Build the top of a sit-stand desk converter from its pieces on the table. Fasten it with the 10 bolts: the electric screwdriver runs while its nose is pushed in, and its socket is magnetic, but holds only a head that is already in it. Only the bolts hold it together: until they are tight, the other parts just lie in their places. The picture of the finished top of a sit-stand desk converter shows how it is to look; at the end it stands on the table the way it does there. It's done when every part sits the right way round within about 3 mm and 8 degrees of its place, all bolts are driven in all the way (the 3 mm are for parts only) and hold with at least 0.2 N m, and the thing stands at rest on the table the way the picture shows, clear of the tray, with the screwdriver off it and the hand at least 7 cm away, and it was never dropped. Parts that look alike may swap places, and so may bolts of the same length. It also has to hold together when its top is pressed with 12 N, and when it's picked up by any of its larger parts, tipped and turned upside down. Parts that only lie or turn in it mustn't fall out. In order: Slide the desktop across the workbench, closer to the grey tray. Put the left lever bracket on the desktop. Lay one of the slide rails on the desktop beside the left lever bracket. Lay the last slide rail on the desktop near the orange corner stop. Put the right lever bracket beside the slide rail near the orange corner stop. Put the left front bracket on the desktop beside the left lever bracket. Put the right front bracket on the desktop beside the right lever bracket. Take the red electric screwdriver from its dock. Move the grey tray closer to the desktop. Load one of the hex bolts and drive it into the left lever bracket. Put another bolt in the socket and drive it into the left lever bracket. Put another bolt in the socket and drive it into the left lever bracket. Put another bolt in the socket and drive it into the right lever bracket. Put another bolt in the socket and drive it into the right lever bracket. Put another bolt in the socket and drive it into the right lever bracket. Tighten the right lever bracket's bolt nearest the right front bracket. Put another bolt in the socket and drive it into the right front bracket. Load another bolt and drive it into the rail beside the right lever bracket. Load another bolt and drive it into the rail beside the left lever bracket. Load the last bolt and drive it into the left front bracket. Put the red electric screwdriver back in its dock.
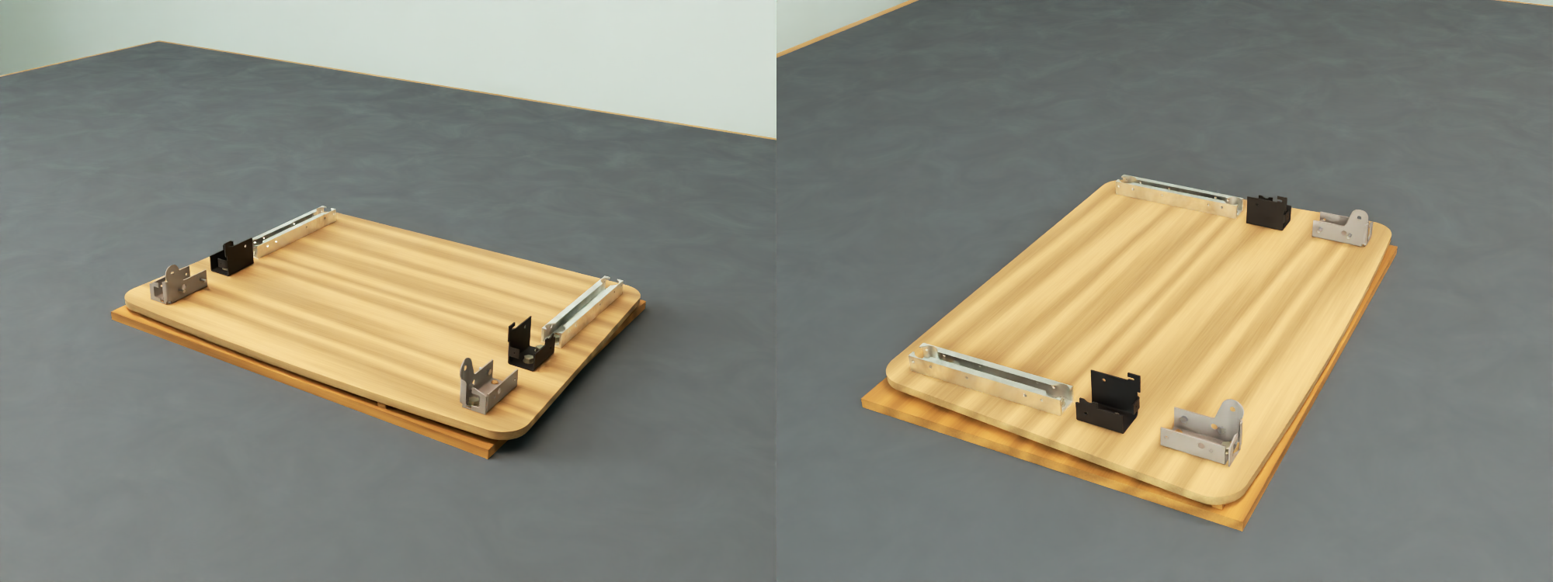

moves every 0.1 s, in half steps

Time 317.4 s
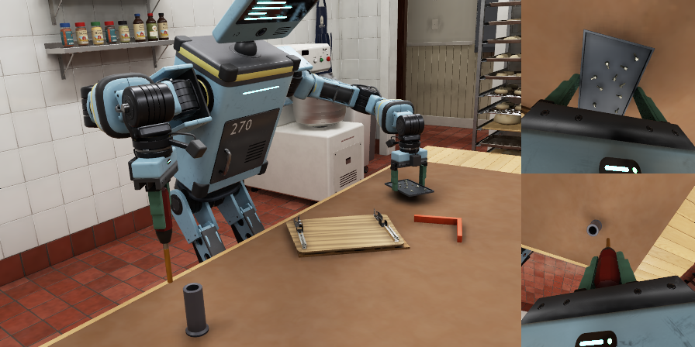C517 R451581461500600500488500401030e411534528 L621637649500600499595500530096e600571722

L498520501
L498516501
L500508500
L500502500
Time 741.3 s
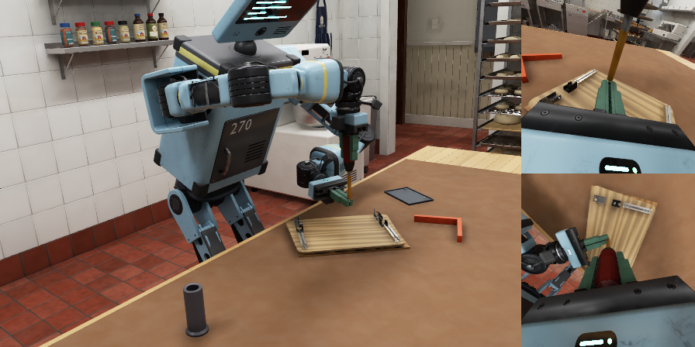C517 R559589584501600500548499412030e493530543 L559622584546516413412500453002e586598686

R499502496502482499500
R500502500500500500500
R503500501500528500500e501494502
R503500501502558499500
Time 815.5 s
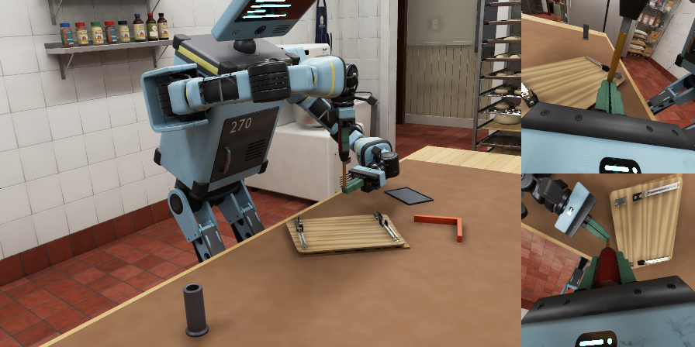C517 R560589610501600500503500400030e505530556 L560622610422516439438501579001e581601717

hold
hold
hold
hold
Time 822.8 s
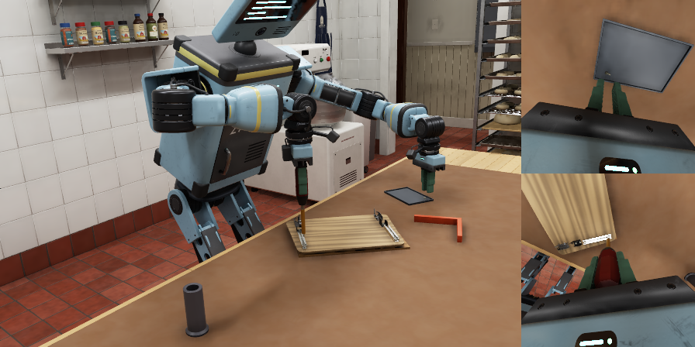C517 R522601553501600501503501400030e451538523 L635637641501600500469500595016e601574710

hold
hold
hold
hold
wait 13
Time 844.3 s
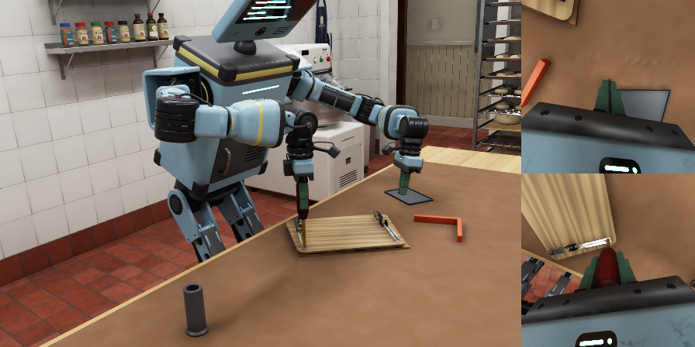C517 R523611552500600501503500400030e452543523 L607633625482598494490504599002e600579703

R500508500 L416486442496488523500
R500508500 L416488442496490523500
R502510499 L414490443496490523500
L414490443496490523500
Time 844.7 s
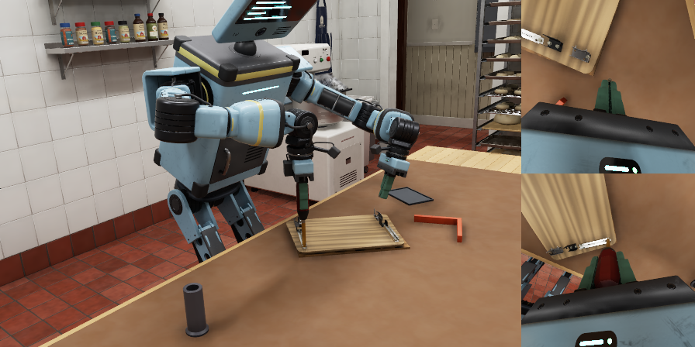C517 R523611552500600501503501400030e452544523 L588630612467594489480504598002e597584694

L412492444496490523500e483520462
L417494446498490522500
L424494448498490522500
L435500452499492520500
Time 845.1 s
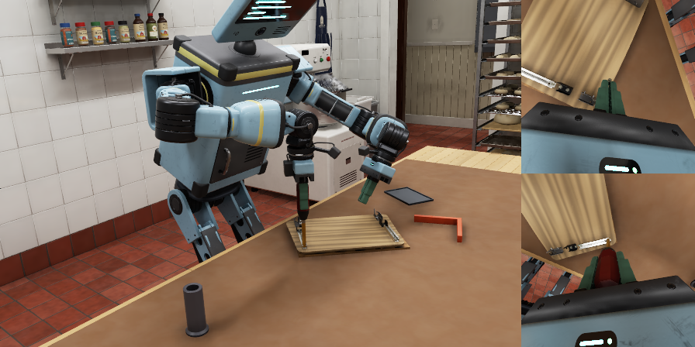C517 R523611552500600501503501400030e452544523 L571629602454587485473502596002e593589685

L448510464499494513500
R500508500 L465526477499496509500
L485536489500498504500
L496538495
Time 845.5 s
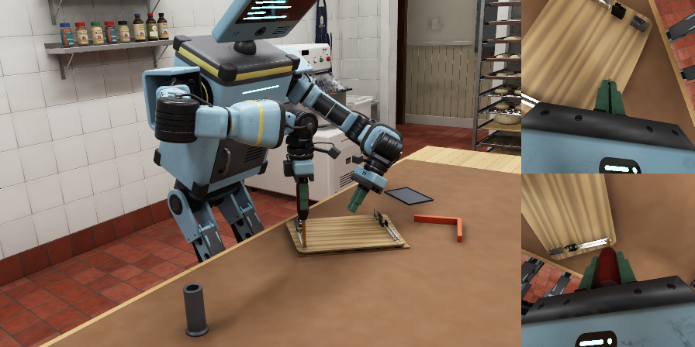C517 R523611552500600501503501400030e452544523 L561633594446582482469500595002e589593681

L499534498
L500526500
L500520500
L502514499
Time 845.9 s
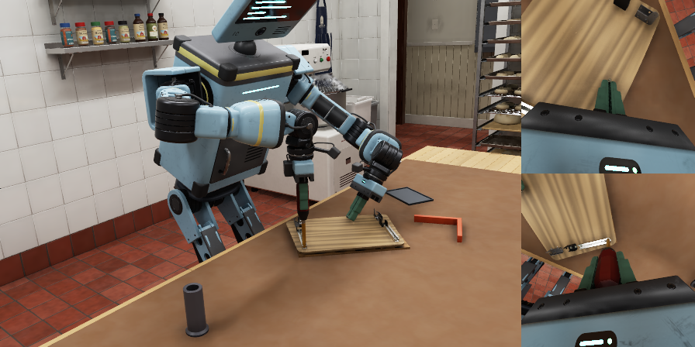C517 R523611552500600501503501400030e452544523 L561639594446582482469500595002e587595681

R502510499
hold
hold
R499508498
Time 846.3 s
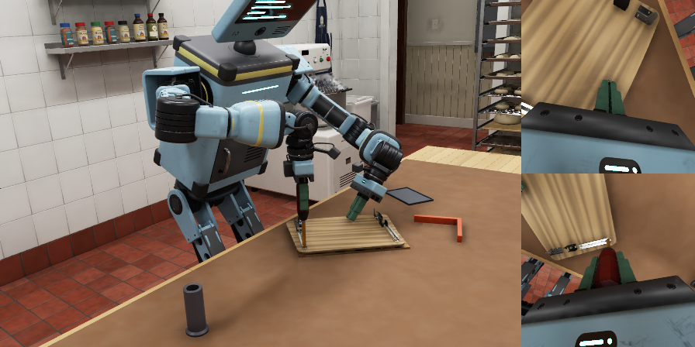C517 R523611552500600500503500400030e452544523 L561639594446582482469500595002e587595681

hold
hold
hold
hold
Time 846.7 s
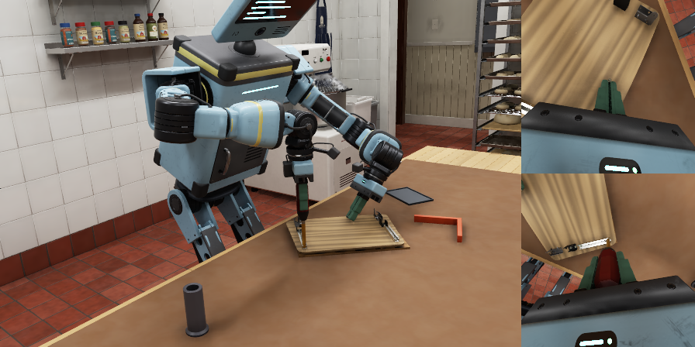C517 R523611552501600501503501400030e452544523 L561639594446582482469500595002e587595681

hold
hold
hold
hold
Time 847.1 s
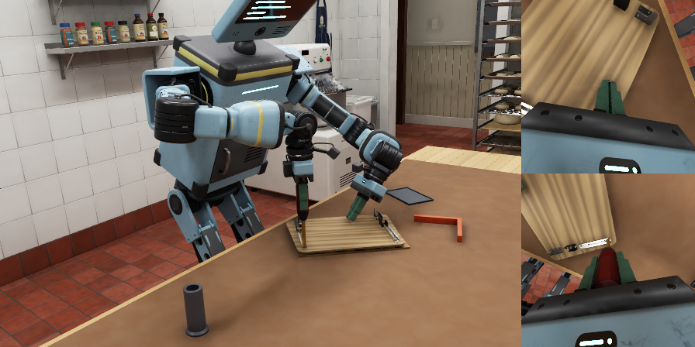C517 R523611552501600501504500400030e452544523 L561639594446582482469500595002e587595681

hold
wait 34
R500506500502496499500
R500496500502494499500
R503484501500494500500
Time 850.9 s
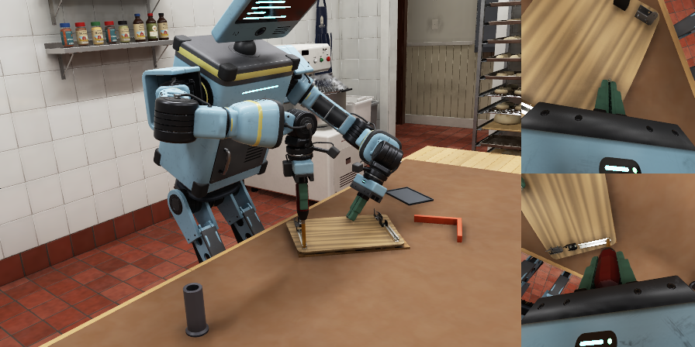C517 R522611552501600501506501400030e451544523 L561639594446582482469500595002e587595681

R503468501
R505452507502498499500 L502508499499498498500
R513450517 L502496499
R525452531 L501484502500498500500
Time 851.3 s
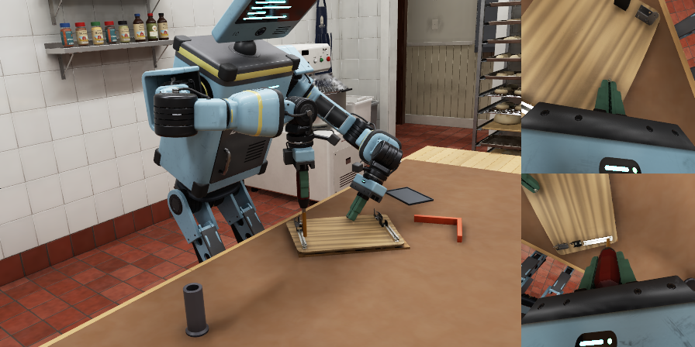C517 R524602554501600501508501400030e452540523 L561639594446582482469500595002e587595681

R536460550e556472513 L500468506496496506500
R546466568500502500500 L499462513492494514500e510496531
R551470577 L497466520486488525500
R553470576 L497472525481482533500
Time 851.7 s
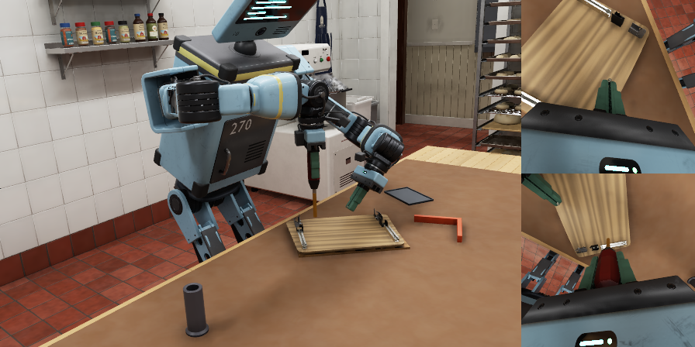C517 R534594568501600501507501400030e467534527 L561631597440575474463503593002e589595688

R549474578500502500500 L494480530477480541500
R549468578 L495476532474480544500
R550470579500502500500 L496476534475480546500
R550472579e573480551 L498478533477480547500
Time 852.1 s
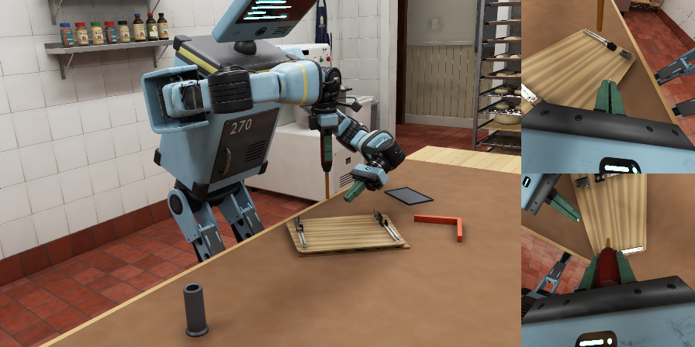C517 R543588583501600501506501400030e484531536 L560626603427551454450505586002e583602705

R549470578500502500500 L499480530478484543500
R548470576 L499482526481486535500
R546478570 L498490518490492523500
R542484563499502498500e549486554 L500494511494496513500
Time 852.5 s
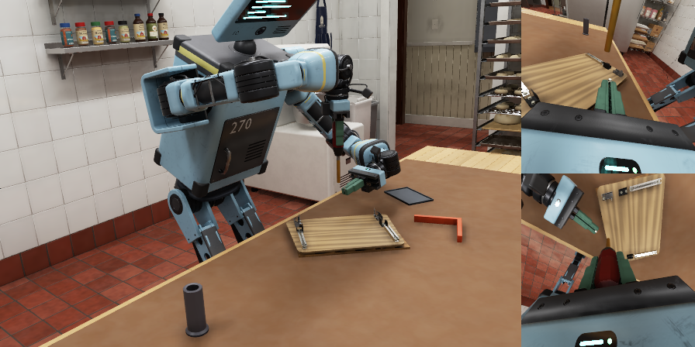C517 R555582602501600501504501400030e499528549 L560622609423519440439501579002e576607715

R531494546 L500498504496498506500
R520502529
R509508513502500499500
R503506503
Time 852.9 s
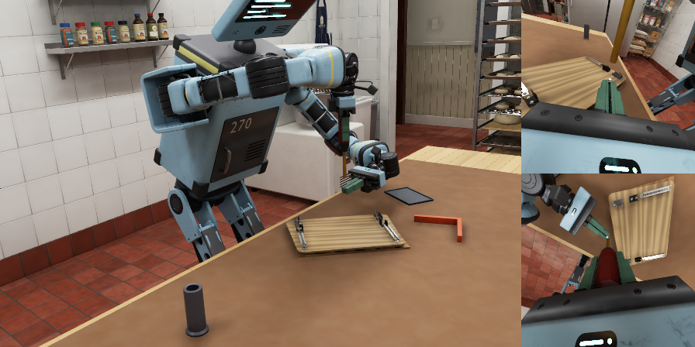C517 R560582609501600500503500400030e504527555 L560622610423516439438500578002e575607715

R500504500
hold
hold
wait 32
R500500500
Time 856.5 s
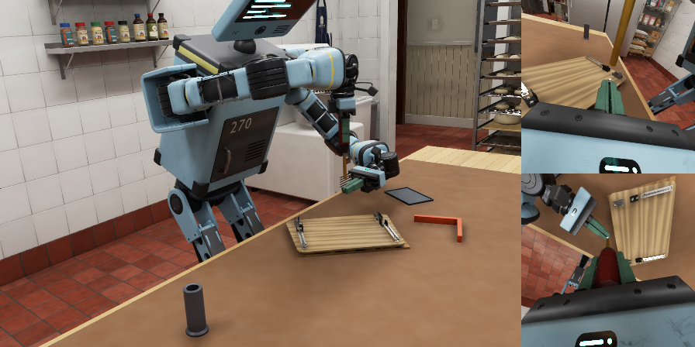C517 R560582609501600501503501400030e504527555 L560622610423516439438500578002e575607715

R501506502
R501514502
R499520503
R497522503
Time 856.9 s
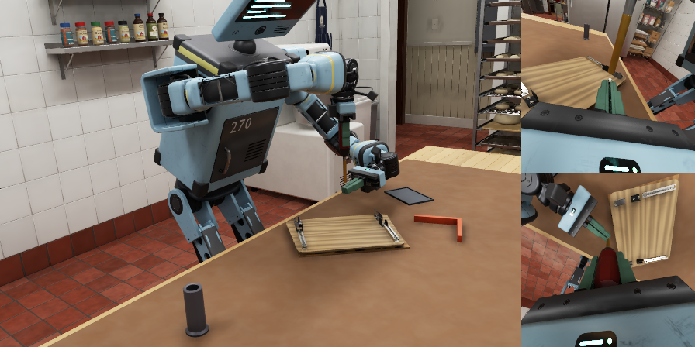C517 R560586610501600501503501400030e504529555 L560622610423516439438500578002e575607715

R499518503
R501512502
R500508500
R500506500500496500500
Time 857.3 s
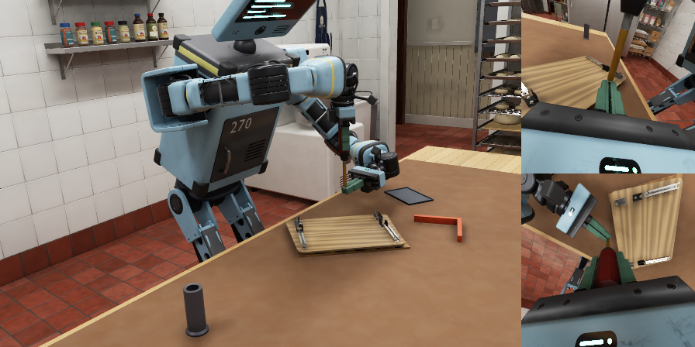C517 R560589610501600501504501400030e505531555 L560622610423516439438500578002e575607715

R499504498500486500500
R499504498498476501500
R502502499498464501500e503498501
R503502501498456501500
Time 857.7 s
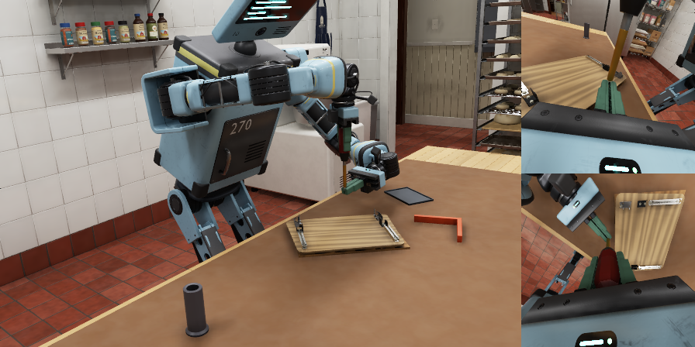C517 R560590610501600501526501403030e505531555 L560623610423517439438500578002e575608715

R501502504500454500500
R500498504499458498500
R497504503500464500500
R496504501500474500500
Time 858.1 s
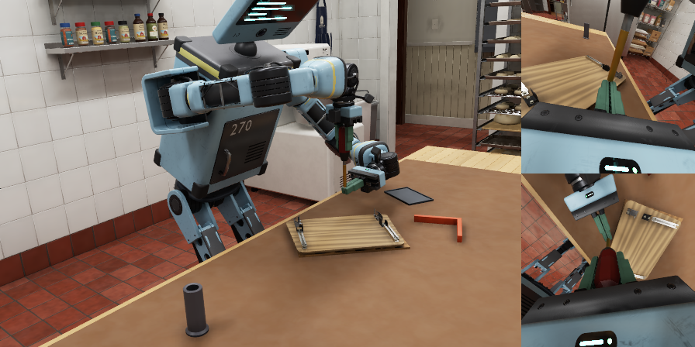C517 R560589611501600500553500415030e506532555 L560622610423517439438500578001e575608716

R497502499500490500500
R499502498502512499500
R501502497503544501500e498492501
R502502499501570502500
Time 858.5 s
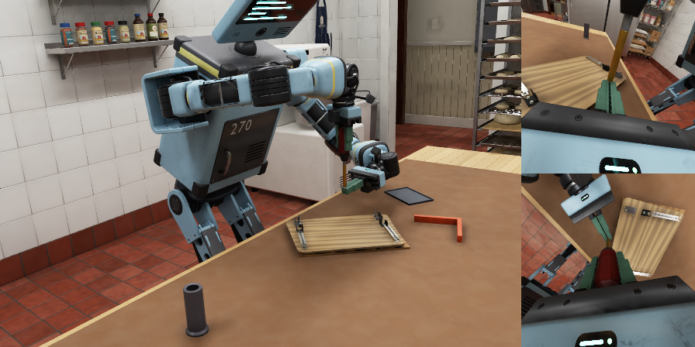C517 R560589610501600501535501406030e505532555 L560622610423517439438501578001e575608715

R501502502500586500500
R500504500500594500500
R502500499502596499500e498488501
R501502497502594499500
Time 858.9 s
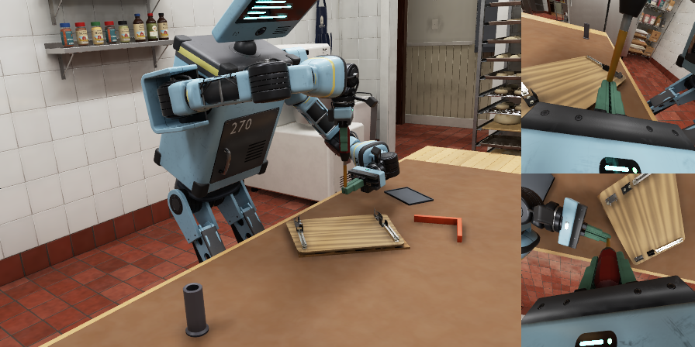C517 R561589610501600500465501406030e505530556 L560622610423516439438500578001e575607715

R499502498502594499500
R500502500503584501500e498490501
R500500500500548500500
hold
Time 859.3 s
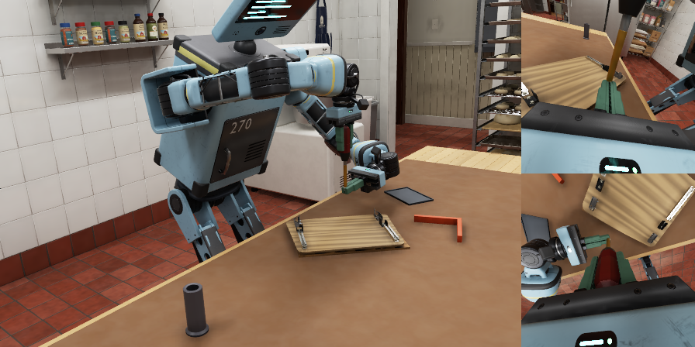C517 R561589610501600500426501433030e505528556 L560622610423516439438500578001e575607715

R500502500
hold
hold
hold
hold
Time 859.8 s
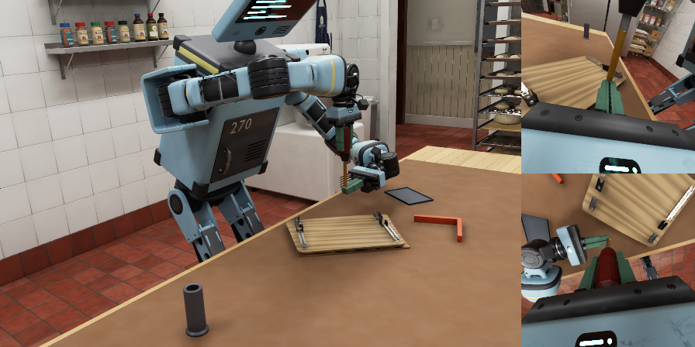C517 R561589610501600500426501433030e505528556 L560622610423516439438500578001e575607715

hold
hold
hold
hold
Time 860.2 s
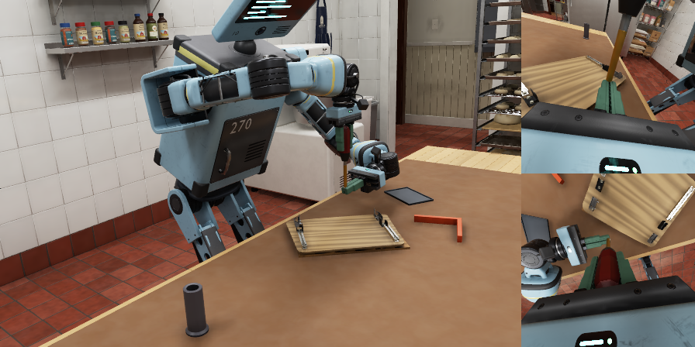C517 R561589610501600500426501433030e505528556 L560622610423516439438500578001e575607715

R497500499502508499500
R497502497502520499500
R497502499500532500500
R500502500501540502500
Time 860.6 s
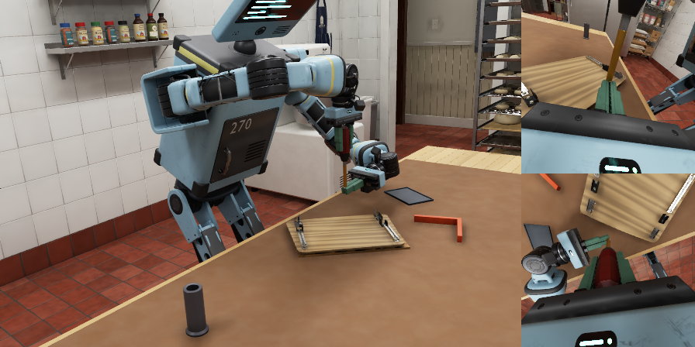C517 R560589609502600501417502445030e504528555 L560622610423517439438500578001e575607715

R503502501501544502500
R503502501500546500500
R499502503500540500500e499490503
R496502501500532500500
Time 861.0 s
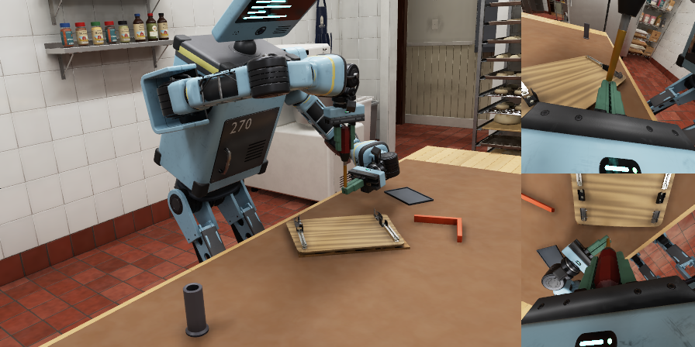C517 R560589609501600501404501471030e505526556 L560622610423517439438500578001e575607715

hold
R498502501500500500500
R500502500500472500500
R500502500500442500500
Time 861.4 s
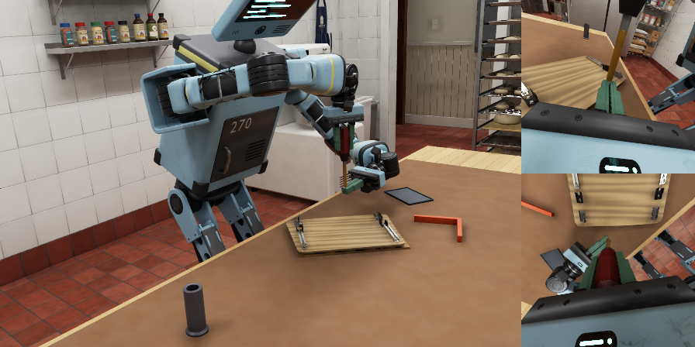C517 R560589610501600500402501478030e504526556 L560622610423516439438500578001e575607715

R500502500500420500500
R500502500500410500500e501510497
R500502500498404501500
R500502500498402501500
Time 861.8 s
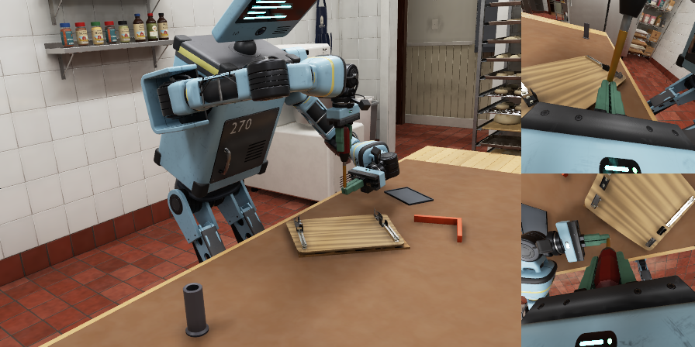C517 R560589610501600501433501426030e505529555 L560622610423517439438500578001e575608715

R501500502497404499500e503508501
R501502502499406498500
R501502502500434500500
R501502502500474500500
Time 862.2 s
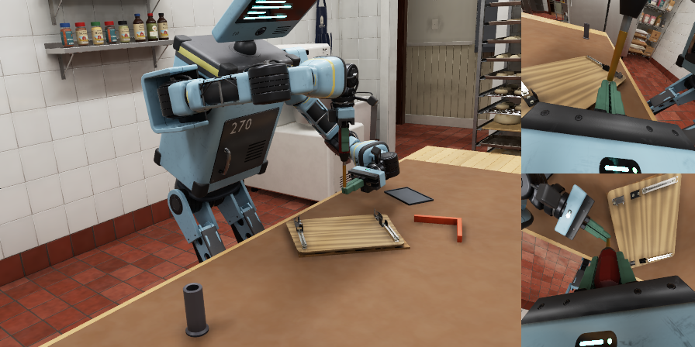C517 R560589610500600500501500400030e505531555 L560622610423517439438500578001e575607715

hold
hold
hold
hold
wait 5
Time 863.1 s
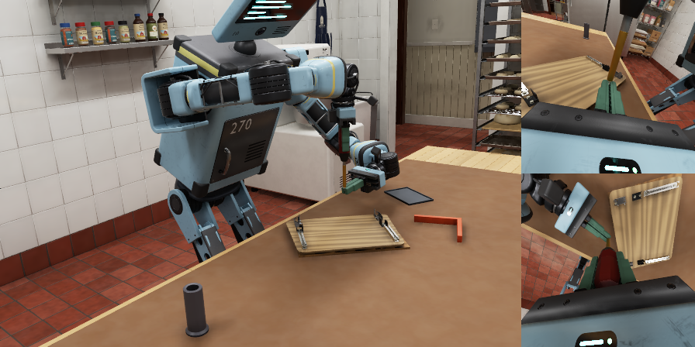C517 R560589610500600500503500400030e505531556 L560622610423517439438500578001e575607715

R500500500502496499500
R499500498502484499500
R499502498502474499500
R502502499500464500500
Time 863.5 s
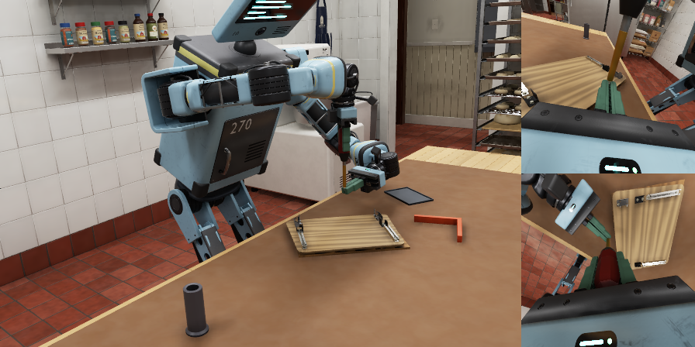C517 R560589610501600501514501401030e505532555 L560622610423516439438500578002e575607715

R503500501499456498500e501498502
R503500503499454498500
R501502504499458498500
R499502503499466498500
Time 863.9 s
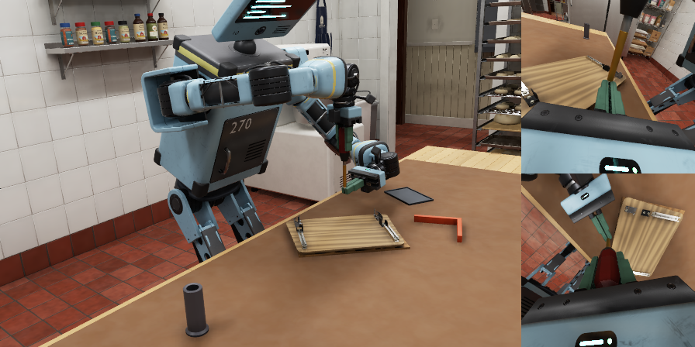C517 R560589610500600500543500410030e505532556 L560622610423517439438500578002e575607715

R496500501499476498500
R498502501502492499500
R501502497502516499500
R502502499502548499500
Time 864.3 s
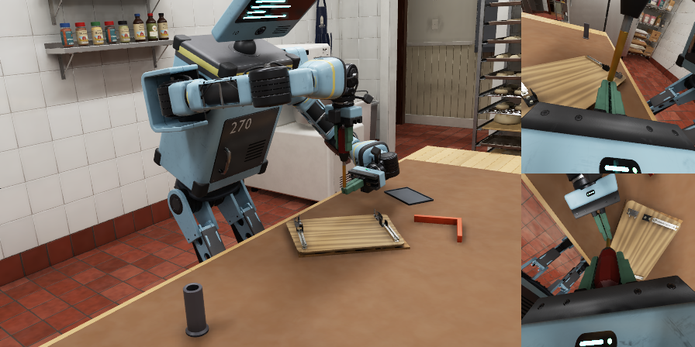C517 R560589611501600500553500415030e505533555 L560622610423517439438500579002e575607715

R502502499502572499500e500490500
R502500499500588500500
R502500499502594499500
R502498499502594499500
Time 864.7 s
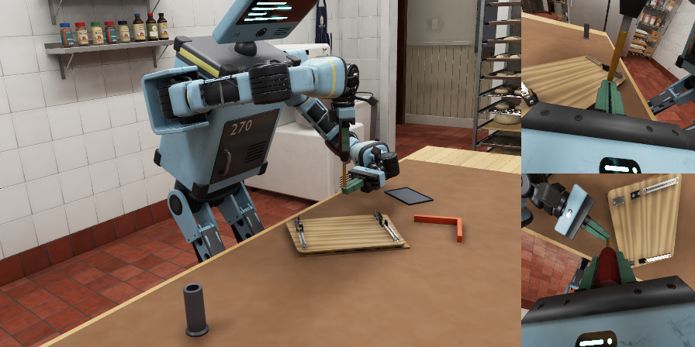C517 R560589610500600500490500401030e505531555 L560622610423517439438500578002e575608716

R500502500502594499500e496488500
R500502500502596499500
R500502500501580497500
R499504498502542499500
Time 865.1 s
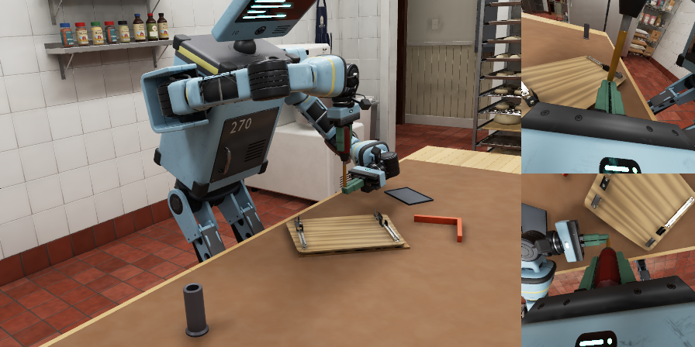C517 R560589610501600501429501429030e505529556 L560622610423517439438500578002e575607715

R502500499500512500500
hold
R500502500499500498500
hold
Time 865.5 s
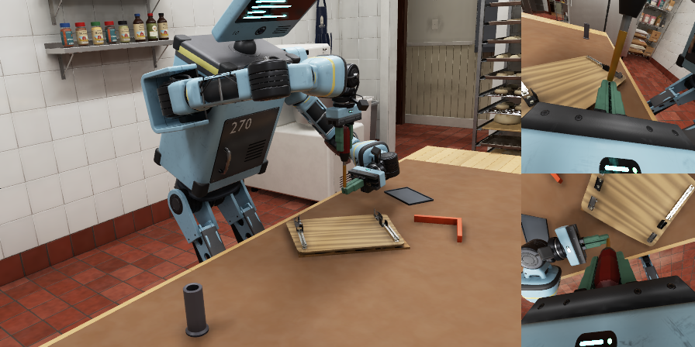C517 R560589610500600501425501433030e505529556 L560622610423516439438500578002e575607715

hold
hold
hold
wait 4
R500500500499504498500
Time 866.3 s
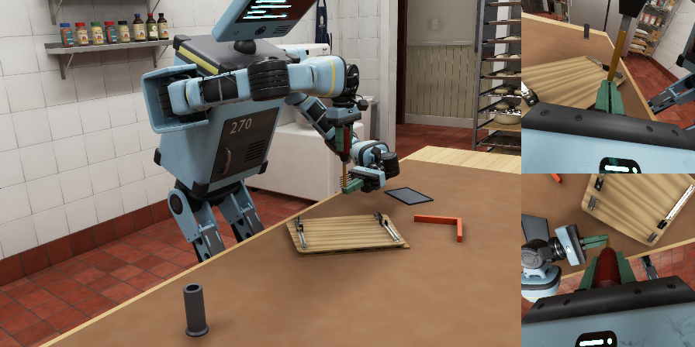C517 R560589610500600501425501434030e505529555 L560622610423517439438500578002e575607715

R495502498499516498500
R494502496500528500500e496490495
R499502496500538500500 Le504502500
R502500499498544501500e501494504
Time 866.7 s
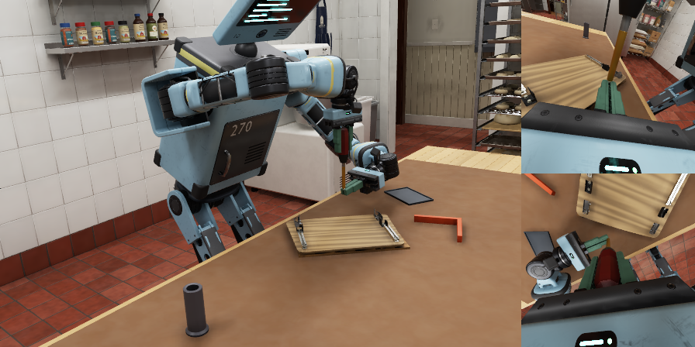C517 R560589609501600501412502453030e504527555 L560621610423516439438501578002e575609716

R505496502497546499500 Le499488498
R499510503501542502500
R498498501499534498500
R496506500500522500500
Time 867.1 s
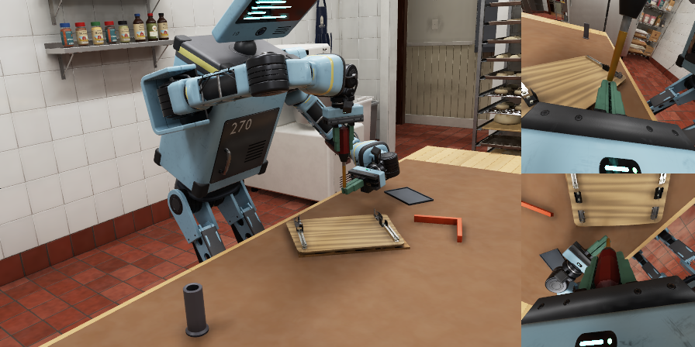C517 R559590609501600501402502480030e504526556 L560622610423517439438500579002e575607716

R499500498500506500500
R502500499500480500500
R500502500498450501500
R500502500497426499500 L500498500
